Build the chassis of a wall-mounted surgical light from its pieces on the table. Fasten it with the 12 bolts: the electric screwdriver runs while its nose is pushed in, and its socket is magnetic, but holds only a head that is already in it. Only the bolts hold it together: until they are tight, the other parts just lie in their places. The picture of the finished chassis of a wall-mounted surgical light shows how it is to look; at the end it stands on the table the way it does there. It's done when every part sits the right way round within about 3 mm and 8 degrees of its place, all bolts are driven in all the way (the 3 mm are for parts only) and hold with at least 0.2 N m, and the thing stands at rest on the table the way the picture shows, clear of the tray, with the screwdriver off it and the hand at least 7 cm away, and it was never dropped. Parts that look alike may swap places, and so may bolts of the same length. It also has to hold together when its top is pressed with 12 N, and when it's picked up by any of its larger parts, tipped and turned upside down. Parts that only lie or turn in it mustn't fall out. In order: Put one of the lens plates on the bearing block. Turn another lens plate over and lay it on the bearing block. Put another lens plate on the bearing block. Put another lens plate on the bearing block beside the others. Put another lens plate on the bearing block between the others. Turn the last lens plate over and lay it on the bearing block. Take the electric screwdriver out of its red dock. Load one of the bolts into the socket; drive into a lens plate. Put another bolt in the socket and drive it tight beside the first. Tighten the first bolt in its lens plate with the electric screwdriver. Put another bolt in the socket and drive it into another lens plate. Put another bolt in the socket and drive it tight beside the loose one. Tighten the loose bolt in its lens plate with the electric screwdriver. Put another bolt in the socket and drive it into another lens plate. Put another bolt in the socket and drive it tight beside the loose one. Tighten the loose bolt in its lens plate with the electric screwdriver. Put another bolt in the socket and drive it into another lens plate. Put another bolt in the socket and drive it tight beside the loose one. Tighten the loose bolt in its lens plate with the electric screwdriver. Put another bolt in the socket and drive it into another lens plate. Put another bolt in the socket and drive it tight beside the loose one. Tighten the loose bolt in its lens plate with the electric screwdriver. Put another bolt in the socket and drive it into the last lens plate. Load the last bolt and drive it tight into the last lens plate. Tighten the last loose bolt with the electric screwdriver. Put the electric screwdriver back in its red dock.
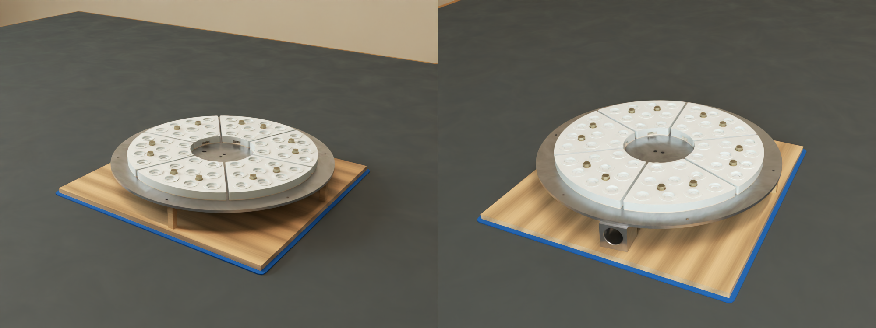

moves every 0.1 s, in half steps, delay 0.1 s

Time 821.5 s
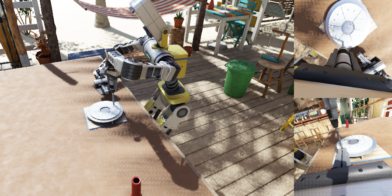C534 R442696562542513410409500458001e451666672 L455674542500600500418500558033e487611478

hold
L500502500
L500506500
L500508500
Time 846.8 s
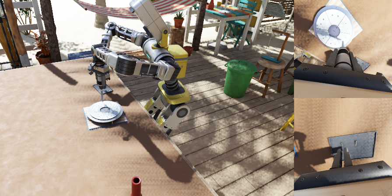C534 R430711599500600500433500574007e439622662 L437671545501600500418500558033e480610487

R497510497 L503502503
R495510496500502500500 L501502503
R497512497 L499502502
R499512497 L499504502
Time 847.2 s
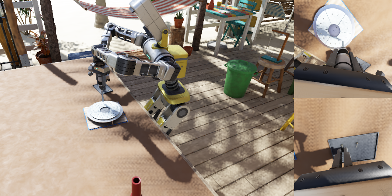C534 R429713598500600500434500575007e438623661 L438671546501600500418500558033e480610488

R499510497 L500504500
R498508499 L500504500
R500508500 L500504500
R500506500 L500502500
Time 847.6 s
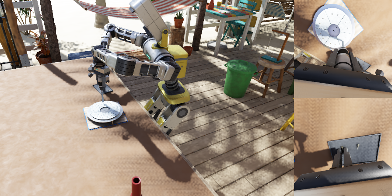C534 R429715598500600500434500575007e437624660 L438673546501600500418500558033e480611488

R500504500
L500502500
R500502500500502500493 L502504501
hold
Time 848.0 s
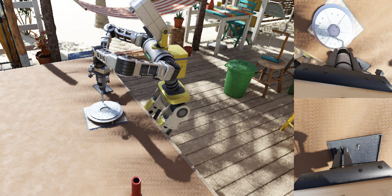C534 R429715598500600500435500576002e437624660 L438674546500600500418500558033e480611488

R500502500500500500500 L500502500
L498504499
L500506500
L500508500
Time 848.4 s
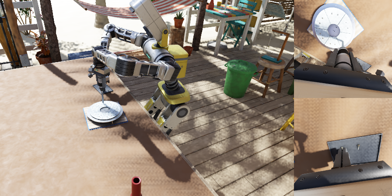C534 R429715598500600500435500576001e437625660 L438674546501600500418500557033e479612488

L500510500
hold
L500508500
hold
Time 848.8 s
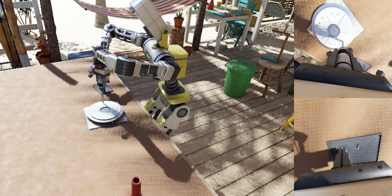C534 R429715598500600500435500576001e437625660 L438674546500600500418500558033e479612488

hold
hold
hold
hold
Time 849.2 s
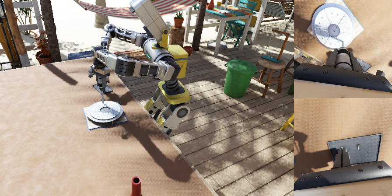C534 R429715598500600500435500576001e437625660 L438674546500600500418500558033e479612488

hold
hold
hold
hold
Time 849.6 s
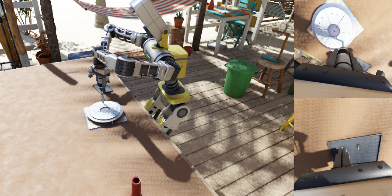C534 R429715598500600500435500576001e437625660 L438675546500600500418500558033e479612488

hold
hold
hold
hold
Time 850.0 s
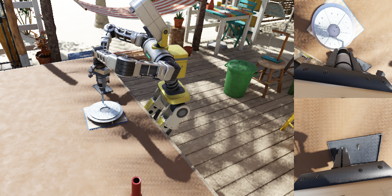C534 R429715598500600500435500576001e437625660 L438675546500600500418500558033e479612488

hold
hold
L500508500
hold
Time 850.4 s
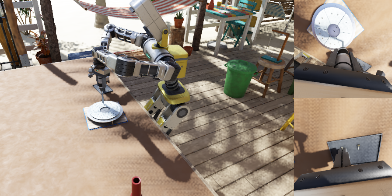C534 R429715598500600500435500576001e437625660 L438675546500600500418500558033e479612488

L500506500
hold
L500504500
L500502500
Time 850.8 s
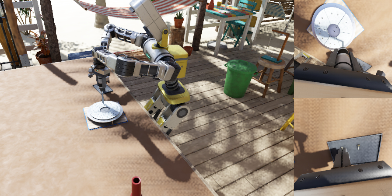C534 R429715598500600500435500576001e437625660 L438675546500600500418500558033e479612488

L500500500
L500498500
L500498500
hold
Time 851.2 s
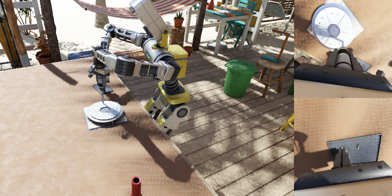C534 R429715598500600500435500576001e437625660 L438674546500600500418500558033e479612487

hold
hold
hold
hold
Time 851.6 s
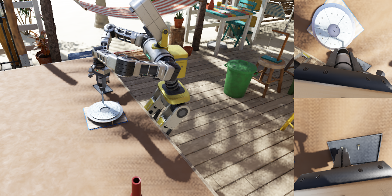C534 R429715598500600500435500576001e437625660 L438674546500600500418500558033e479612487

hold
hold
hold
hold
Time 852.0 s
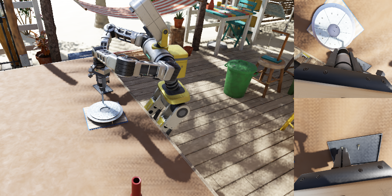C534 R429715598500600500435500576001e437625660 L438674546500600500418500558033e479612487

hold
hold
hold
R500498500 L500494500
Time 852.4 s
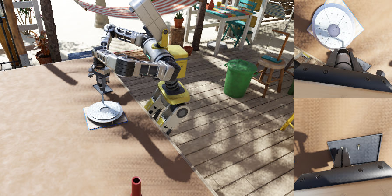C534 R429715598500600500435500576001e437625660 L438674546500600500418500558033e479612487

R500494500498498499500 L501488503
R501488496494496498500 L503480508
R504486491488490498500 L508472514
R504484484482484495500 L509462521
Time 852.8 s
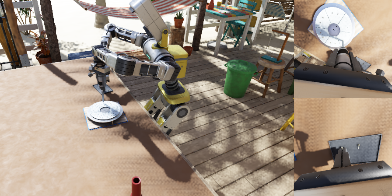C534 R429713597501600496432504573001e438624662 L439671547500600500418500557033e480610488

R506482479472476494500 L511456528
R508482473462468492500 L513454533
R513482466453462493500 L512460537
R513480462446456494500 L510466536
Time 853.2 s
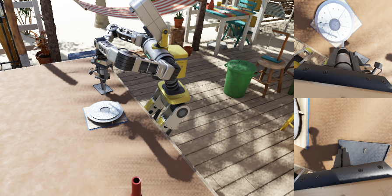C534 R431709591511595471418525551001e442629671 L441661554500600500418500558033e479605493

R513480460441454497500 L507474531
R513480460435456501500 L503484525
R513480460433458506500 L500494517
R513478460431462512500 L498500512
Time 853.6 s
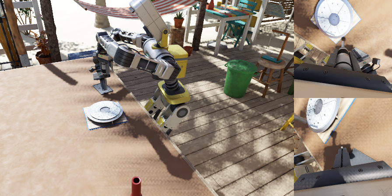C534 R434705582526573437408539506001e447641679 L442658560500600500418500558033e478603497

R515476461430466514500 L498502506
R514476463430470516500 L499502502
R514478463433476517500
R515480461442484516500
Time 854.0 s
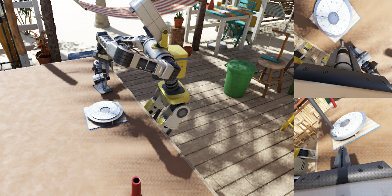C534 R437699573537537415407521469001e451656679 L442658561500600500418500558033e477604498

R514482463452488514500
R516486465463490512500e500540477
R514490469475494510500
R513494473485498505500
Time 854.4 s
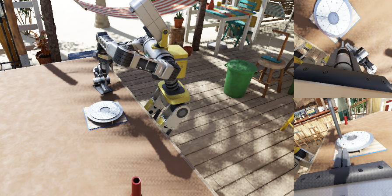C534 R440696566541515410409502459001e452666675 L442658561501600500418500558033e477604498

R511498478493500502500
R508498484
R504500491
hold
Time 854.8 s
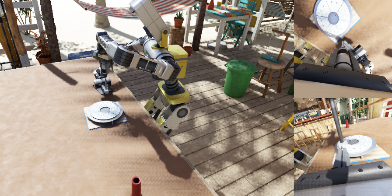C534 R442696562541512410409500459001e452668673 L442658561500600500418500558033e477604498

hold
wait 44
L501500503e501494503
L502504507
L500508511
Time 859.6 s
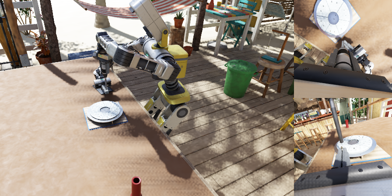C534 R442696562541513410409500459001e452667673 L442659561500600500418500558033e477603498

L500510511
L500508506
R502498501 L499506502
L500506500
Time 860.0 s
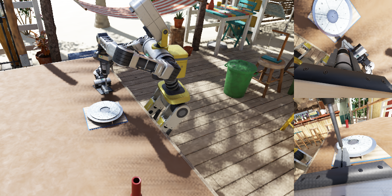C534 R442696562541512410409500459001e452667673 L442661563501600500418500558033e476604499

R500500500 L500506500
L500508500
L500510500
L500510500
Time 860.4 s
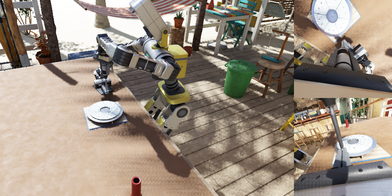C534 R442696562541513410409500459001e452667673 L442662563501600500418500558033e476605499

L500512500
L501512498
L501510498
L500506500
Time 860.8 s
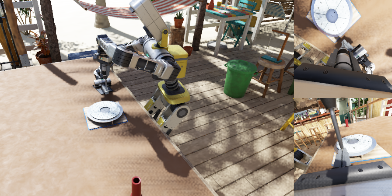C534 R442697562541514410409500459001e452667673 L442663563501600500418500558033e476605499

L499502502
L500500500
L500498500
hold
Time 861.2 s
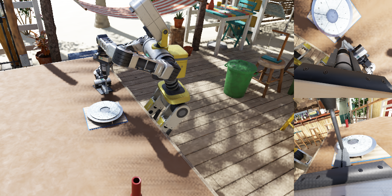C534 R442696562541513410409500459001e452667673 L442662563501600500418501558033e476605499

L500502500
hold
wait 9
R500498500498500499514
R500498500498500499507
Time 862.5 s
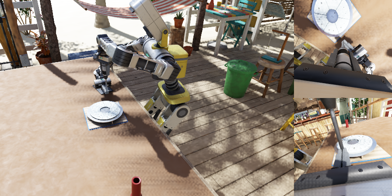C534 R442696562541513410409500459002e452667673 L442662563501600500418501558033e476605499

hold
hold
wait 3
R499502502
R498502506
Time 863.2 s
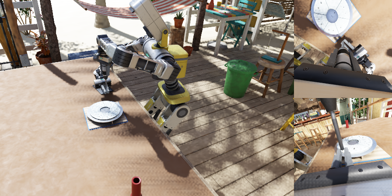C534 R442696562541512410409500459010e452668673 L442663563501600500418500558033e476605499

R496504511503500499500 L501498498
R493504519507500498500 L503496493
R487506527515502495500 L500496483
R485508533523506492500 L494500476
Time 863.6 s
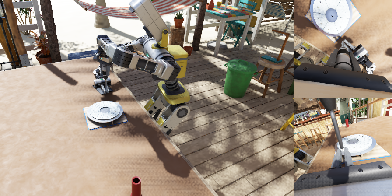C534 R441696565541515410409503459007e452665675 L442663562501600501418500558033e476605498

R484510535534508490500 L487502467
R482510540544512485500 L483506455
R481512544554516482500 L477510448
R480516546561522481500 L473516449
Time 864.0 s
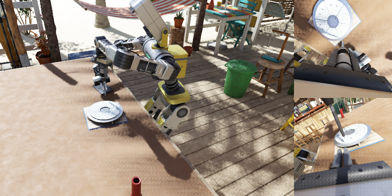C534 R437699573537536414407523470007e451654680 L439664554501600500418500558033e478607492

R481516549566528480500e490424509 L471518452
R480514552566532480500 L475518458
R480514552564536484500 L480516469
R479514554564542488500 L486514482
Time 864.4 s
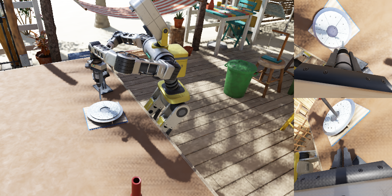C534 R433702584528569434410542506007e449639681 L433668544501600500418500557033e479610488

R477512553563546492500 L493510491
R477510553562548496500e485446479 L497506497
R480510552558548501500 L500502500
R481510550552548505500
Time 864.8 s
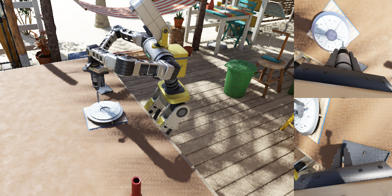C534 R428705596513593465422531554007e446628678 L431671542501600500418500558033e479612488

R483512545543544506500
R488512536536536505500
R490512526528526504500e486482471
R493512519519518505500 Le504496501
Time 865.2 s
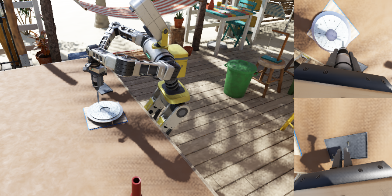C534 R424707605502600493442507581007e443623671 L431670542501600500418500558033e479612488

R496512511511512504500e495508492
R498510506
Re499514502
R500502500500500500500
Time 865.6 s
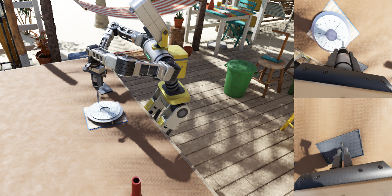C534 R423710608500600500448500586007e443625671 L431670542501600500418500558033e479611488

hold
hold
hold
hold
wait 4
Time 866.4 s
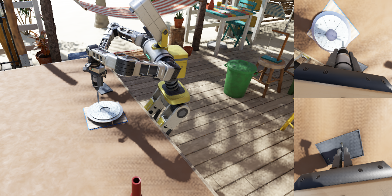C534 R423710608500600500448500586007e443625671 L431670542501600500418500558033e479611488

hold
hold
hold
hold
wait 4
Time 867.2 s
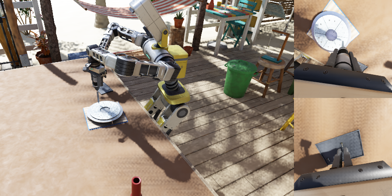C534 R423710608500600500448500586007e443625671 L431670542501600500418500558033e479611488

hold
hold
hold
hold
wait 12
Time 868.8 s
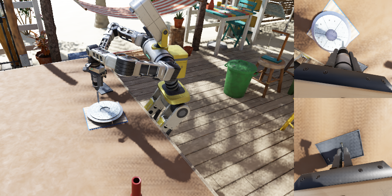C534 R423710608500600500448500586007e443625671 L431670542501600500418500558033e479611488

hold
hold
hold
hold
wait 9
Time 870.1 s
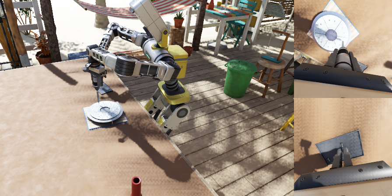C534 R423710608500600500448500586007e443625671 L431670542501600500418500558033e479611488

hold
hold
hold
hold
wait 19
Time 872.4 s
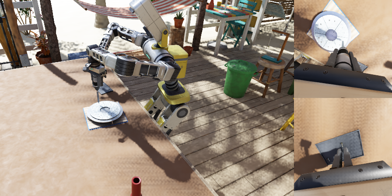C534 R423710608500600500448500586007e443625671 L431670542501600500418500558033e479611488

hold
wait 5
R498502499 L501500503
R497506497 L503502503
R497510497 L505504504
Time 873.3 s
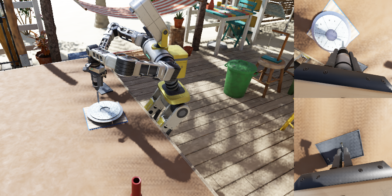C534 R423710608500600500448500586007e442625670 L432671542501600500418500558033e479612488

R496512499500502500500 L503502503
R496512499 L501502503
R497512497 L500502500
R499512497 L500504500
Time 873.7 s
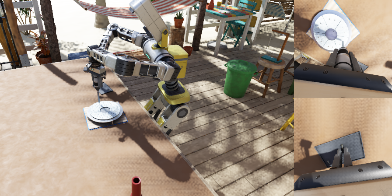C534 R422713607500600500449500586007e441627669 L432672543501600500418500558033e479612488

R498510499 L500504500
R498508499 L502504501
R500506500 L500502500
R502504501 L500502500
